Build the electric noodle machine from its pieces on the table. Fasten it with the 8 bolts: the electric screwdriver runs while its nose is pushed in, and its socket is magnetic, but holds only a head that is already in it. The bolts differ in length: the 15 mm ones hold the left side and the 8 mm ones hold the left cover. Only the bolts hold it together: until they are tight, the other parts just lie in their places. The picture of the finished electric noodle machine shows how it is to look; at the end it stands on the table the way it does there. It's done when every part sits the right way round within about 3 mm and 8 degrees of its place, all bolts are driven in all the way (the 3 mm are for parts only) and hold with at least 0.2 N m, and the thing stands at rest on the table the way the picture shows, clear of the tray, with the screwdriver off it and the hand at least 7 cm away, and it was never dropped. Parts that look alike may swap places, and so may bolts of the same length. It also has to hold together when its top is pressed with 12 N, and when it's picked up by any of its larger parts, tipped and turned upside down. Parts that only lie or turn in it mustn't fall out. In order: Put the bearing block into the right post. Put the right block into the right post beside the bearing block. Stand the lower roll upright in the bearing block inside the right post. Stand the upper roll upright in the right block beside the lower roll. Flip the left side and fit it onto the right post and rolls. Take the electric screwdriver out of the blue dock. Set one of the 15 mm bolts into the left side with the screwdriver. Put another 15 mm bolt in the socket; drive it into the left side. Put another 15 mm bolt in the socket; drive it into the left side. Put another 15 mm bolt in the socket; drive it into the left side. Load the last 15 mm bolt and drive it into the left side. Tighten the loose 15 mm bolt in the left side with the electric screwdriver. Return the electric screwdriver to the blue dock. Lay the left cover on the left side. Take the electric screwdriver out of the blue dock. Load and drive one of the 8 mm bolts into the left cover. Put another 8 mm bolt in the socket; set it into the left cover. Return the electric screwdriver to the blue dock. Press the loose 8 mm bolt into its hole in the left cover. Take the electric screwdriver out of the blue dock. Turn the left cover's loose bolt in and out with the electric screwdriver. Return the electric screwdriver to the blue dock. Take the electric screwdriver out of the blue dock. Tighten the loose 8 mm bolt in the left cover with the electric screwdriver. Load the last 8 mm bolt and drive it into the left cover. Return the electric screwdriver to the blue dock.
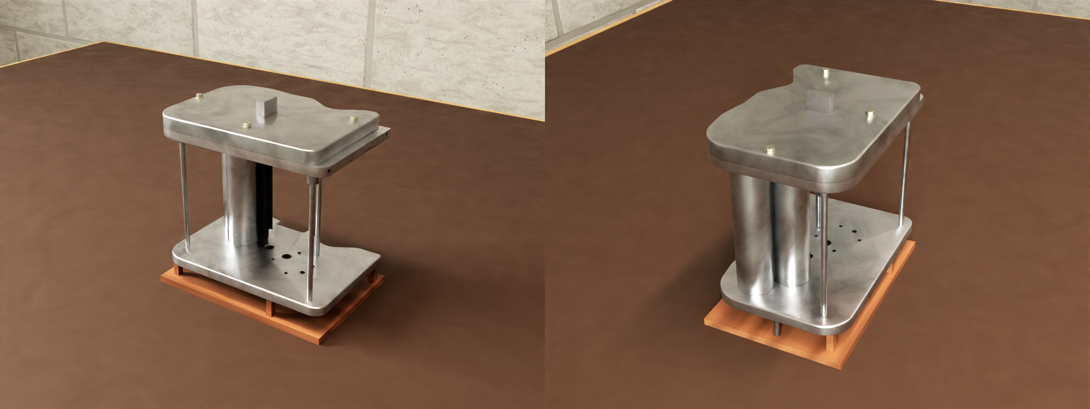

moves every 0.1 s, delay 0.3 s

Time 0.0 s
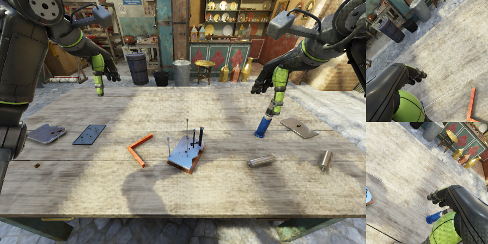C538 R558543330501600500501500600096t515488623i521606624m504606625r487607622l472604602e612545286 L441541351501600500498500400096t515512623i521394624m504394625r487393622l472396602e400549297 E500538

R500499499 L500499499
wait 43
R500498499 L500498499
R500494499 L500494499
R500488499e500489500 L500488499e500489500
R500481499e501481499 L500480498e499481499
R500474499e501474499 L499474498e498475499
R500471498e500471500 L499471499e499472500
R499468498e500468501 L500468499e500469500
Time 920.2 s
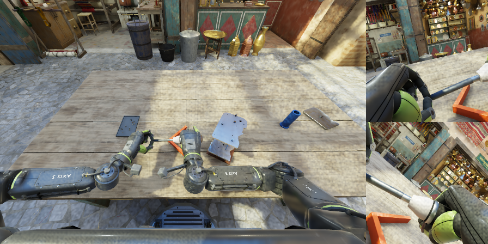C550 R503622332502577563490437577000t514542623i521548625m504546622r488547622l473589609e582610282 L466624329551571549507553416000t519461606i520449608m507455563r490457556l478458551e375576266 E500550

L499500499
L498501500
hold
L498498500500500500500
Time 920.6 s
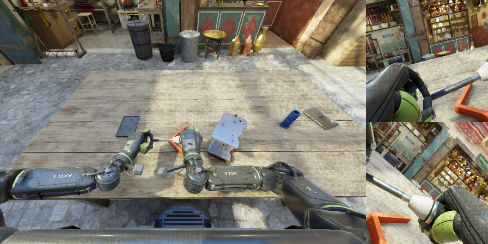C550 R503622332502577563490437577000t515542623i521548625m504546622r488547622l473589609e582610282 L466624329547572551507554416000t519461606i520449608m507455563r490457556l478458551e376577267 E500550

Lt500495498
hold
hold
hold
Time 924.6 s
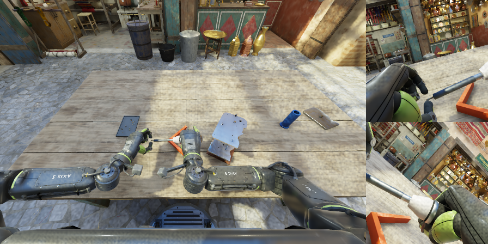C550 R503623332502577563490437577000t515542623i521548625m504546622r488547622l473589609e581610282 L465624329547572550507554416005t518467606i518439608m507456573r490459564l479462558e375576266 E500550

L486484489
R501498499 L486484489
R503496499499499499500 L492489493
R504493500499497496500
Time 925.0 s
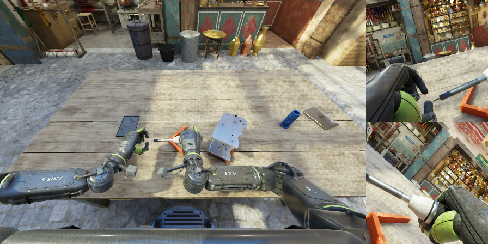C550 R503623332502577563490437577000t515542623i521548625m504546622r488547622l473589609e581610282 L461621327547572550507554416005t518467606i518439608m506457574r490460566l479461559e373573262 E500550

R505489501498495493500
R506486501498493490500
R508483501497492487500e510481513
R508482501497491486500 L502499499
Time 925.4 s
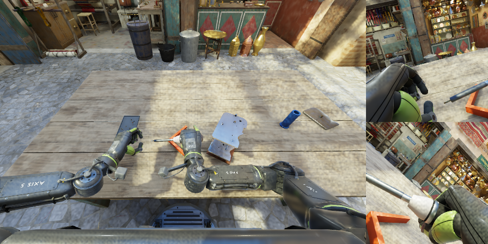C550 R503622332503578563487438577000t515542623i521548625m504546622r488547622l473589609e583609283 L457617324547572550507554416005t518467606i518439608m506457574r490460566l479461559e370568257 E500550

R508480501497490486500 L506497500499501500500
R508480500497489486500 L512496502498502499500
R509479500497489486500 L522494504497503498500
R509478501498489486500e513472513 L532493506496504498500e511509527
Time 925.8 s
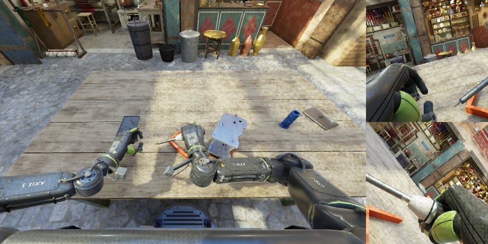C550 R506616333510579561468445577000t515542623i521548625m504546622r488547622l473589609e587602287 L457617324547572550507554416005t518467606i518439608m506457574r490460566l479461559e370568257 E500550

R509478501499488486500 L539490507495505497500
R509479501499487487500 L543488509495506497500
R510479501500487488500 L545487508494507497500e523506540
R510478501501487488500 L545486508494507497500
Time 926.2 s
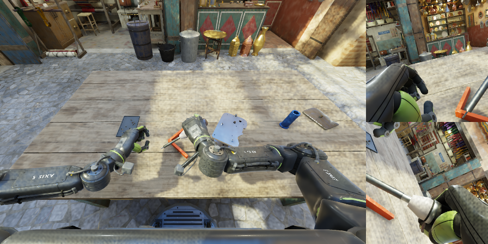C550 R510608333517578560445457571000t515542623i521548625m504546622r488547622l473589609e592592293 L466616326551573545505550413005t518467606i518439608m506457574r490460566l479461559e373571264 E500550

R509478501502486489500 L545489508494506497500
R509477501503486489500 L546490509494506497500e531500538
R510477501504486490500 L545490509494506497500
R510476500504486490500 L542490509494506497500
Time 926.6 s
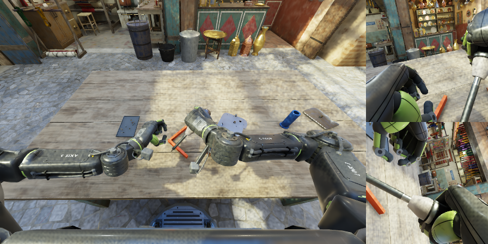C550 R514598334520573565423471556000t515542623i521548625m504546622r488547622l473589609e601578294 L487610330559574532498541409005t518467606i518439608m506457574r490460566l479461559e385575284 E500550

R509476500505486491500 L538491507494505497500e528494526
R508476500507486492500 L532491505495504498500
R509477500508486492500 L523493503497503499500
R511477500508486492500 L514495502498502499500
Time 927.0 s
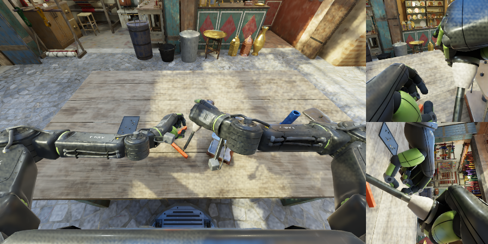C550 R517590331517567573410480539000t515542623i521548625m504546622r488547622l473589609e608569288 L504607328564574521492534406005t518467606i518439608m506457574r490460566l479461559e396573289 E500550

R511478500509486492500 L506496500
R511479500510487493500
R511480499511487494500
R511480500511488495500
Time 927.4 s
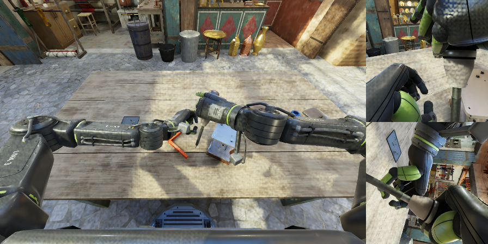C550 R521580331508556582402489517000t515542623i521548625m504546622r488547622l473589609e616560281 L515604330567573514488528405005t518467606i518439608m506457574r490460566l479461559e404571296 E500550

R510481500512489495500
R508484500511489495500
R506490500509491496500
R505496500507494497500
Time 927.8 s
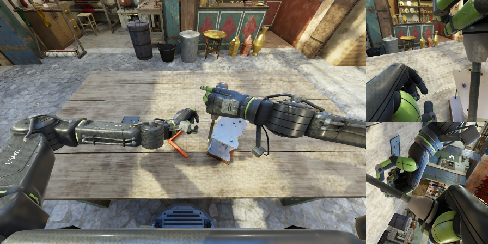C550 R526571332496541591400497497000t515542623i521548625m504546622r488547622l473589609e624554270 L515604330567573514488528405005t518467606i518439608m506457574r490460566l479461559e404571297 E500550

R502504499504496498500
R500508499
R499507499
R498504499
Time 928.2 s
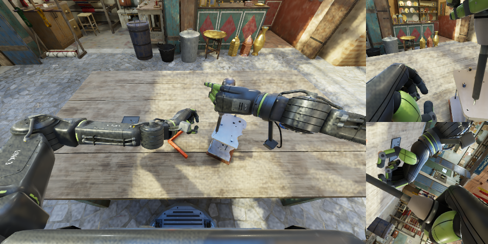C550 R529567333486528595401504484000t515542623i521548625m504546622r488547622l473589609e628552262 L515604330567573514488528405005t518467606i518439608m506457574r490460566l479461559e404571297 E500550

hold
R499500498
R499499498
hold
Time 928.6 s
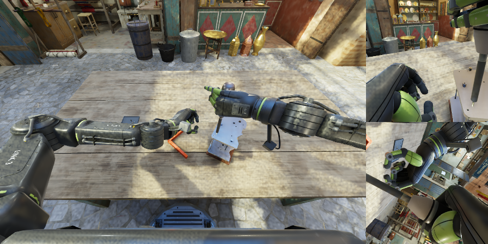C550 R529570333485527595402505483000t515542623i521548625m504546622r488547622l473589609e628553261 L515604330567573514489528405005t518467606i518439608m506457574r490460566l479461559e404572297 E500550

hold
hold
hold
hold
hold
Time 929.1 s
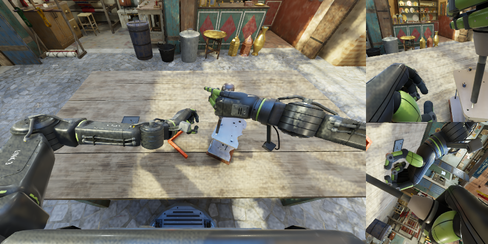C550 R529570333485527595402505483000t515542623i521548625m504546622r488547622l473589609e628554261 L515604330567573514489528405005t518467606i518439608m506457574r490460566l479461559e404571297 E500550

hold
hold
hold
hold
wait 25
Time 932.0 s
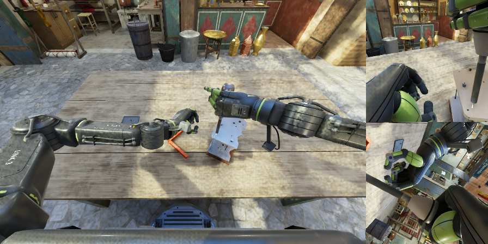C550 R529570333485527595402505483000t515542623i521548625m504546622r488547622l473589609e628553261 L515604330567573514489528405005t518467606i518439608m506457574r490460566l479461559e404571297 E500550

hold
hold
hold
hold
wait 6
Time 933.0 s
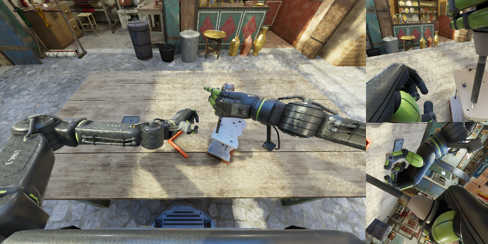C550 R529570333485527595402505483000t515542623i521548625m504546622r488547622l473589609e628554261 L515604330567573514489528405005t518467606i518439608m506457574r490460566l479461559e404571297 E500550

hold
hold
hold
hold
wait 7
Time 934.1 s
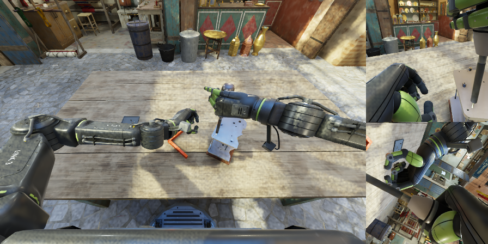C550 R529570333485527595402505483000t515542623i521548625m504546622r488547622l473589609e628553261 L515604330567573514489528405005t518467606i518439608m506457574r490460566l479461559e404571297 E500550

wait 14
R498499499500500500500
R496499500501500501500
R496499500
R497498499500500501500
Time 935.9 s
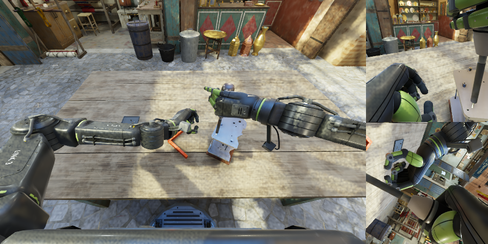C550 R529570333485527595402505483000t515542623i521548625m504546622r488547622l473589609e628554261 L515604330567573514489528405005t518467606i518439608m506457574r490460566l479461559e404571297 E500550

hold
hold
hold
R499499499
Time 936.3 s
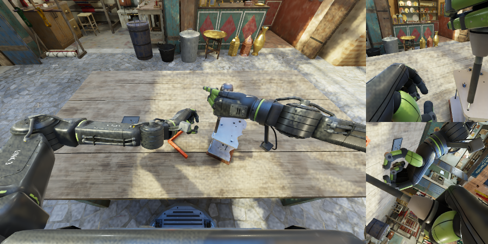C550 R528570333484526595402504483000t515542623i521548625m504546622r488547622l473589609e628555262 L515604330567573514489528405005t518467606i518439608m506457574r490460566l479461559e404571297 E500550

hold
hold
hold
hold
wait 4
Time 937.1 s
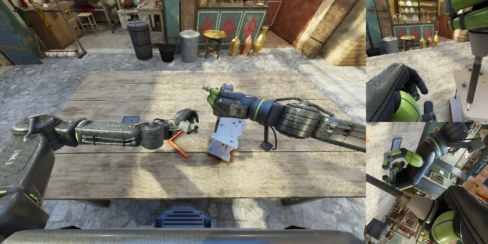C550 R528570333484526595402503483000t515542623i521548625m504546622r488547622l473589609e628555262 L515604330567573514489528405005t518467606i518439608m506457574r490460566l479461559e404571297 E500550

hold
hold
hold
hold
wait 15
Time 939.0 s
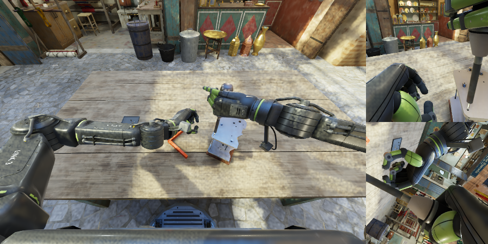C550 R528570333484526595402503483000t515542623i521548625m504546622r488547622l473589609e628555262 L515604330567573514489528405005t518467606i518439608m506457574r490460566l479461559e404571297 E500550

hold
hold
hold
hold
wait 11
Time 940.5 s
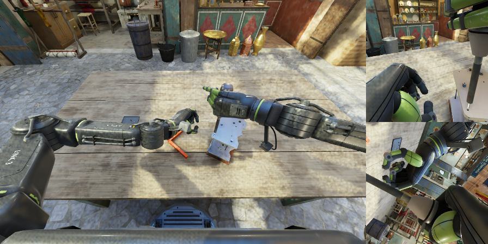C550 R528570333484526595402503483000t515542623i521548625m504546622r488547622l473589609e628555262 L515604330567573514489528405005t518467606i518439608m506457574r490460566l479461559e404571297 E500550

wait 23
R498498498
R498498498499499500500
R498498498
hold
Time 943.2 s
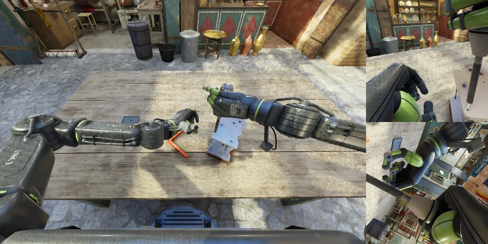C550 R528570333484526595402503483000t515542623i521548625m504546622r488547622l473589609e628555262 L515604330567573514489528405005t518467606i518439608m506457574r490460566l479461559e404571297 E500550

R499499499500500500500
hold
hold
hold
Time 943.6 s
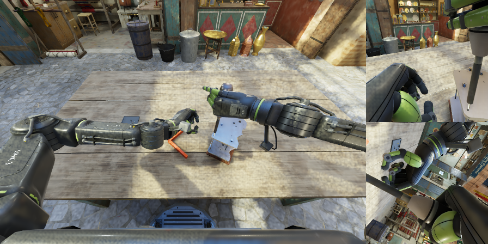C550 R527570333483526595402503482000t515542623i521548625m504546622r488547622l473589609e628554262 L515604330567573514489528405005t518467606i518439608m506457574r490460566l479461559e404571297 E500550

hold
hold
hold
hold
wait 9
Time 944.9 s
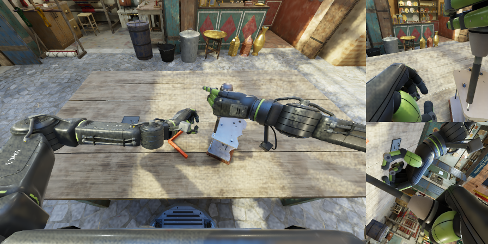C550 R527570333483526595402503482000t515542623i521548625m504546622r488547622l473589609e628555262 L515604330567573514489528405005t518467606i518439608m506457574r490460566l479461559e404571297 E500550

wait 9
R499501498 L499502499
R499505498 L499505499
R499505499 L499505499
R499501499
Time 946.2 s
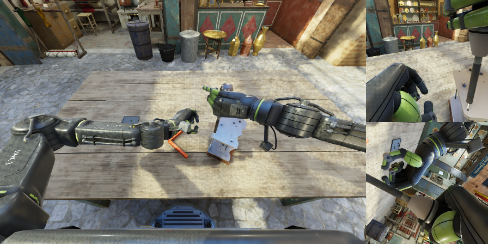C550 R527570333483526595402503482000t515542623i521548625m504546622r488547622l473589609e628555262 L515604330567573514489528405005t518467606i518439608m506457574r490460566l479461559e404571297 E500550

hold
hold
hold
hold
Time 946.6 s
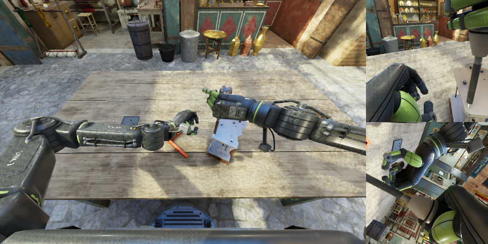C550 R527572333483526595402503482000t515542623i521548625m504546622r488547622l473589609e628556262 L515606330567573514488528405005t518467606i518439608m506457574r490460566l479461559e404573296 E500550

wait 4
R499501498
R500504498
R500504498
R501503498
hold
hold
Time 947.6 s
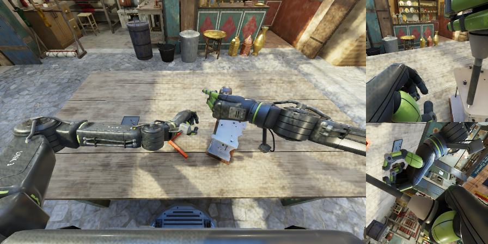C550 R527573333483526595402503482000t515542623i521548625m504546622r488547622l473589609e628556262 L515606330567573514489528405005t518467606i518439608m506457574r490460566l479461559e404573296 E500550

hold
hold
hold
hold
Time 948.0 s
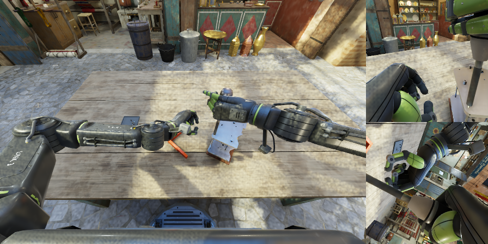C550 R528574333483526595402503482000t515542623i521548625m504546622r488547622l473589609e628556261 L515606330567573514489528405005t518467606i518439608m506457574r490460566l479461559e404573296 E500550

L500499499
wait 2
R501500498
R503499496
R504499496
hold
R498499501
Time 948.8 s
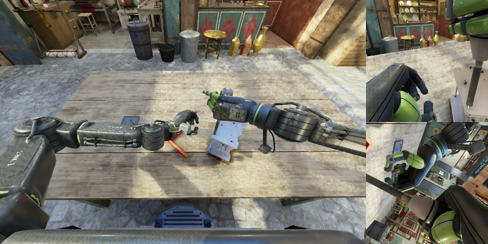C550 R528574333483526595402503482000t515542623i521548625m504546622r488547622l473589609e628556261 L515606330567573514489528405005t518467606i518439608m506457574r490460566l479461559e404573296 E500550

R493499506
R492499506
hold
R499498496
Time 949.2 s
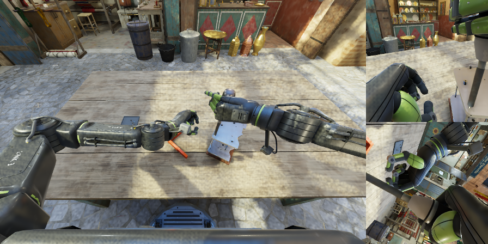C550 R529574333483526595402503482000t515542623i521548625m504546622r488547622l473589609e628556261 L515606330567573514488528405005t518467606i518439608m506457574r490460566l479461559e404573296 E500550

R500498489
R500498488
R499498493
R501498501
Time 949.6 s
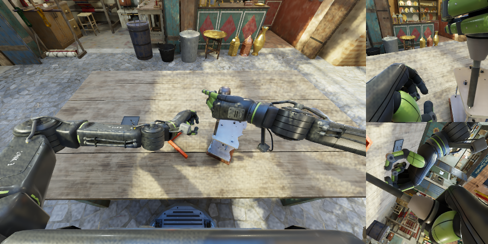C550 R527574334483526595402503482000t515542623i521548625m504546622r488547622l473589609e628557262 L515606330567573514489528405005t518467606i518439608m506457574r490460566l479461559e405573296 E500550

R504499509
R505499509
R503498504
R496498498
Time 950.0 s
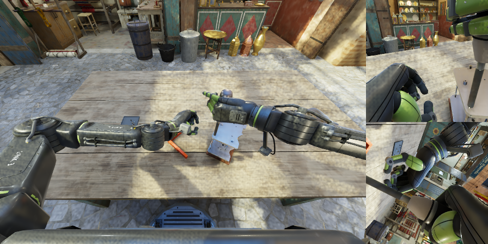C550 R528574332483525595402503482000t515542623i521548625m504546622r488547622l473589609e628557260 L515606330567573514489528405005t518467606i518439608m506457574r490460566l479461559e404573296 E500550

R488499494
R487499493
R493498495
R499498498
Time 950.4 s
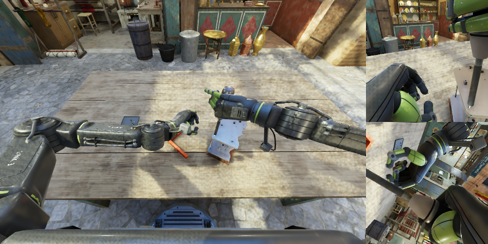C550 R529574334483526595402503482000t515542623i521548625m504545622r488547622l473589609e628556261 L515606330567573514489528405005t518467606i518439608m506457574r490460566l479461559e404573296 E500550

R505498499
R506498499
hold
hold
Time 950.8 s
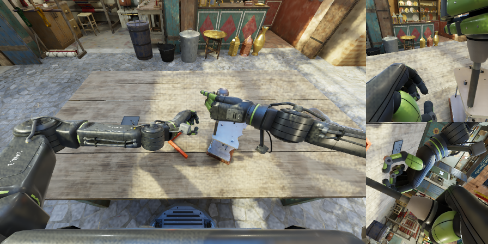C550 R526574333483526595402503482000t514542623i521548625m504545622r488547622l473589609e627557263 L515606330567573514489528405005t518467606i518439608m506457574r490460566l479461559e404573296 E500550

hold
R499499499
hold
hold
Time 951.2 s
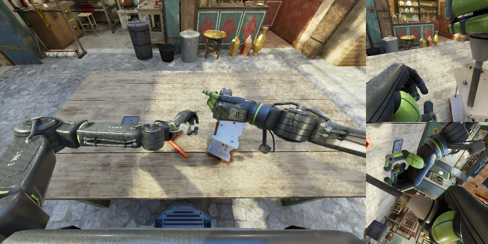C550 R528573333483526595402503482000t515542623i521548625m504545622r488547622l473589609e628557261 L515606330567573514489528405005t518467606i518439608m506457574r490460566l479461559e404573296 E500550

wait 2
R499501499
R500504499
R500506499
R500505499
R500504499
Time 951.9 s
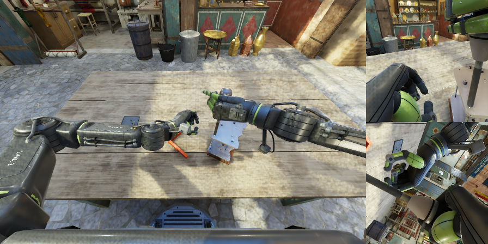C550 R528574333483525595402503482000t515542623i521548625m504545622r488547622l473589609e628557261 L515606330567573514489528405005t518467606i518439608m506457574r490460566l479461559e404573296 E500550

hold
R501504499
hold
R500503499
